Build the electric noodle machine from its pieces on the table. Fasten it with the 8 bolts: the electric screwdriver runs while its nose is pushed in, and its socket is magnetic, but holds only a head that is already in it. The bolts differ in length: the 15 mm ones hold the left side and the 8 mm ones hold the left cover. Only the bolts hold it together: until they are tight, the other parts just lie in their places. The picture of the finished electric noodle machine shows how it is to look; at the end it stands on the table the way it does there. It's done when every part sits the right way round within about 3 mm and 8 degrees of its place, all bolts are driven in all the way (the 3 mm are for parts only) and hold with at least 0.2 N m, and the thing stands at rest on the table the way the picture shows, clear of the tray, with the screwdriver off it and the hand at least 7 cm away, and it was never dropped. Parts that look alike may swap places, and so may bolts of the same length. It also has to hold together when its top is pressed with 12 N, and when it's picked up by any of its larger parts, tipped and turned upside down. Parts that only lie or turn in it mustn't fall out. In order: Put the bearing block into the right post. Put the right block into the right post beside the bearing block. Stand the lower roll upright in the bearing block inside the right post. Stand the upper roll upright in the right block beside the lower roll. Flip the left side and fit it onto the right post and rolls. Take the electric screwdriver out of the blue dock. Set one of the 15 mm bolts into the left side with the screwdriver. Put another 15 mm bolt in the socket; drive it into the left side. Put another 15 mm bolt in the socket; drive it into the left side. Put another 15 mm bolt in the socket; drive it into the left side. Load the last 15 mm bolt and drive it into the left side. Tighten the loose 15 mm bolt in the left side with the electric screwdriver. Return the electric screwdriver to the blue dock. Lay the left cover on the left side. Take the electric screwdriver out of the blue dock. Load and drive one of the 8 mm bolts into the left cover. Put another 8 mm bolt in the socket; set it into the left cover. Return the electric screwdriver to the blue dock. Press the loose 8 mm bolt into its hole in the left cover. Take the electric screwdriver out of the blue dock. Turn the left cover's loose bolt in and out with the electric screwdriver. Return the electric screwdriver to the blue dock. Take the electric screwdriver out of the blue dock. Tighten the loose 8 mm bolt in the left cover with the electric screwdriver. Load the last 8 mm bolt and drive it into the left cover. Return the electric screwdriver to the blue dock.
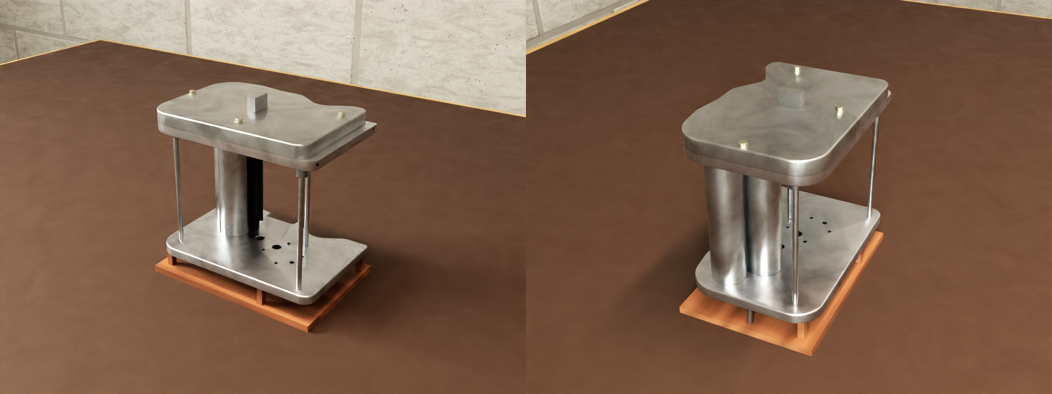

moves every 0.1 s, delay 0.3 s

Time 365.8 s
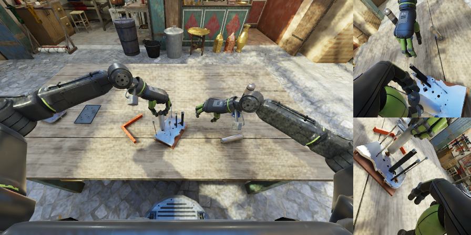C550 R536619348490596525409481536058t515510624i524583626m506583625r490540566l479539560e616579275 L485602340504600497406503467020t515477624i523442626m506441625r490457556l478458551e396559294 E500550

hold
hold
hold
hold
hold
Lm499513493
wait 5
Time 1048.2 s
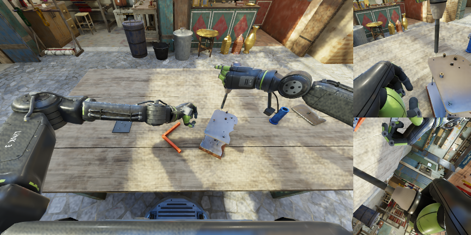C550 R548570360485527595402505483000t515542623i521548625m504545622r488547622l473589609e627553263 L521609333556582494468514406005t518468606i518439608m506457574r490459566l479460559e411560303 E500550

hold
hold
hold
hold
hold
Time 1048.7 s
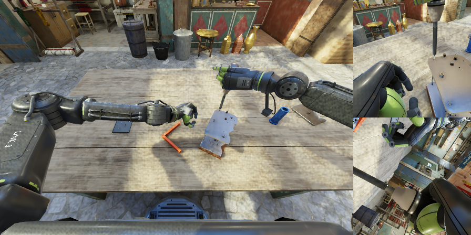C550 R547571360485527595402505483000t515542623i521548625m504545622r488547622l473589609e627553263 L521609333556582494468514406005t518468606i518439608m506457574r490459566l479460559e411560303 E500550

hold
hold
hold
hold
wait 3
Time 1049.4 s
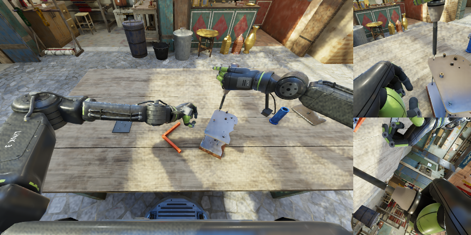C550 R547571360485527595402505483000t515542623i521548625m504545622r488547622l473589609e627553263 L521609333556582494468514406005t518468606i518439608m506457574r490459566l479460559e411560303 E500550

hold
hold
hold
hold
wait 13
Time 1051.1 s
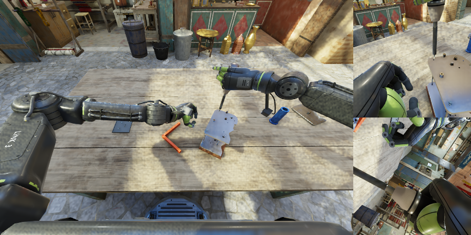C550 R547571360485527595402505483000t515542623i521548625m504545622r488547622l473589609e627553263 L521609333556582494468514406005t518468606i518439608m506457574r490459566l479460559e411560303 E500550

hold
hold
hold
hold
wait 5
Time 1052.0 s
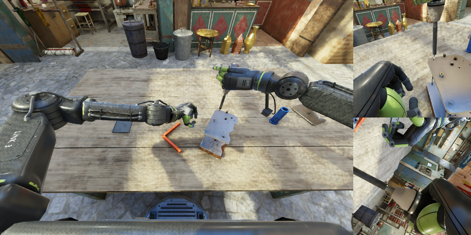C550 R547571360485527595402505483000t515542623i521548625m504545622r488547622l473589609e627553263 L521609333556582494468514406005t518468606i518439608m506457574r490459566l479460559e411560303 E500550

hold
hold
R498497499
hold
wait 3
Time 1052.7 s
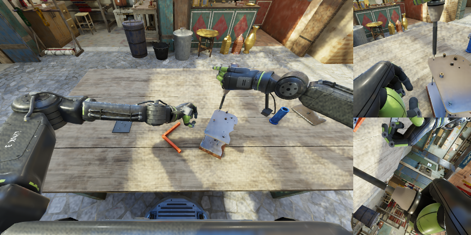C550 R546570360485527595402505483000t515542623i521548625m504545622r488547622l473589609e627553263 L521609333556582494468514406005t518468606i518439608m506457574r490459566l479460559e411560303 E500550

hold
hold
R499498499500500500500
hold
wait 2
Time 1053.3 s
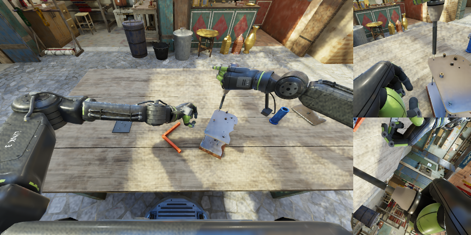C550 R546570360485527595402505483000t515542623i521548625m504545622r488547622l473589609e627553264 L521609333556582494468514406005t518468606i518439608m506457574r490459566l479460559e411560303 E500550

hold
hold
hold
hold
hold
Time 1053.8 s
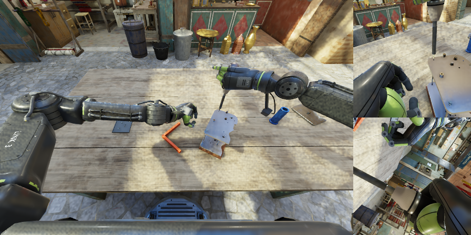C550 R546570361485527595402505483000t515542623i521548625m504545622r488547622l473589609e627553264 L521609333556582494468514406005t518468606i518439608m506457574r490459566l479460559e411560303 E500550

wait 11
R499499498 L499500499
R499502498 L499503499
R499505499e500507501 L499506499
R498505499 L499505499
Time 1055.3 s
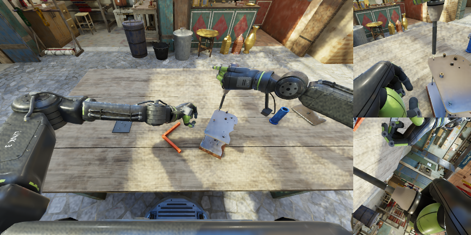C550 R546570361485527595402505483000t515542623i521548625m504545622r488547622l473589609e627553264 L521609333556582494468514406005t518468606i518439608m506457574r490459566l479460559e411560303 E500550

hold
hold
L499499499
hold
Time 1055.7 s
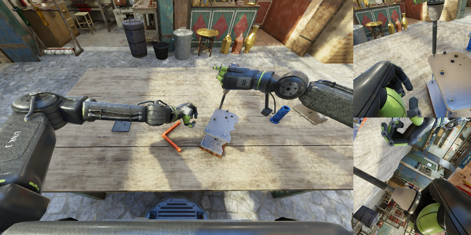C550 R548575364485527595402505483000t515542623i521548625m504545622r488547622l473589609e628557267 L522614337556582493468514406005t518468606i518439608m506457574r490459566l479460559e412565307 E500550

hold
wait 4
R500499499
R500503499
R500504499
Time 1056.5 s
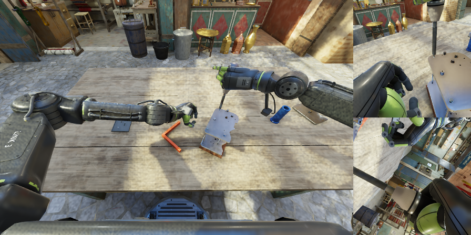C550 R547575364485527595402505483000t515542623i521548625m504545622r488547622l473589609e628557267 L522613337556582494468514406005t518468606i518439608m506457574r490459566l479460559e412564307 E500550

R500503499
hold
hold
hold
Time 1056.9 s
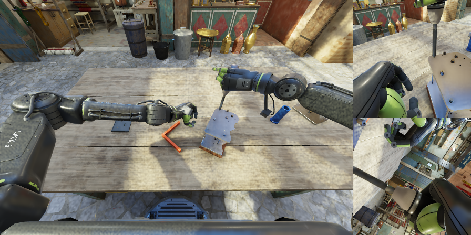C550 R548576365485527595402505483000t515542623i521548625m504545622r488547622l473589609e628557267 L522613337556582494468514406005t518468606i518439608m506457574r490459566l479460559e412564307 E500550

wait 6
R500500498
R503499497
R504499497
hold
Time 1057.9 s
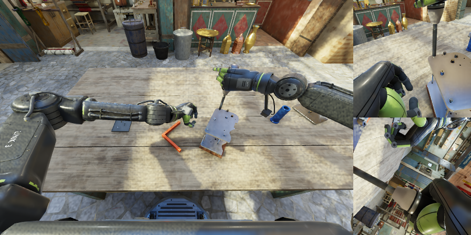C550 R548576365485528595402505483000t515542623i521548625m504545622r488547622l473589609e628557267 L522613337556582494468514406005t518468606i518439608m506457574r490459566l479460559e412564307 E500550

R497499501
R492499505
R490499505
hold
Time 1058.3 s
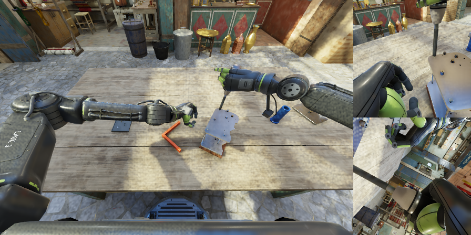C550 R549576364485528595402505483000t515542623i521548625m504545622r488547622l473589609e629558266 L522613337556582494468514406005t518468606i518439608m506457574r490459566l479460559e412564307 E500550

R499499496
R502498488
R503498487
R501499492
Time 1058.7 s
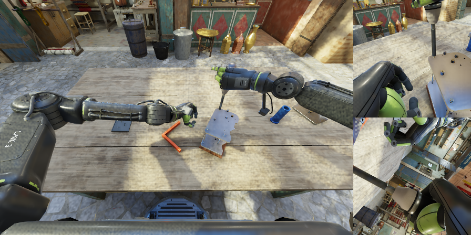C550 R547576366485528595402505483000t514542622i521548625m504545622r488547622l473589609e627557269 L522613337556582494468514406005t518468606i518439608m506457574r490459566l479460559e412564307 E500550

R500499501
R502500509
R503500511
hold
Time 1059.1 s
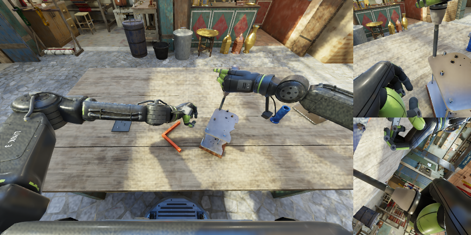C550 R548576363485527595402505483000t515542622i521548625m504545622r488547622l473589609e629557266 L522613337556582494468514406005t518468606i518439608m506457574r490459566l479460559e412564307 E500550

R497499499
R491499493
R489499492
hold
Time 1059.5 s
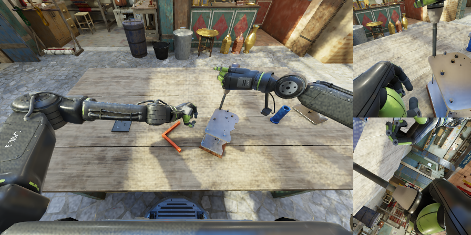C550 R549576366485528595402505483000t515542623i521548625m504545622r488547622l473589609e628558268 L522613337556582494468514406005t518468606i518439608m506457574r490459566l479460559e412564307 E500550

R499499498
R504499499
R505499500
R503499500
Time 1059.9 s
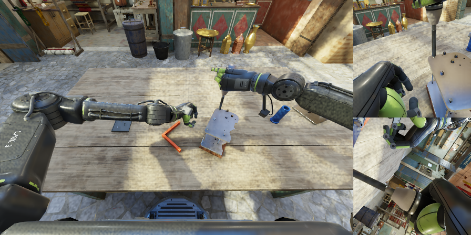C550 R546576364485527595402506483000t514542622i521548625m504545622r488547622l473589609e628557268 L522613337556582494468514406005t518468606i518439608m506457574r490459566l479460559e412564307 E500550

hold
hold
hold
hold
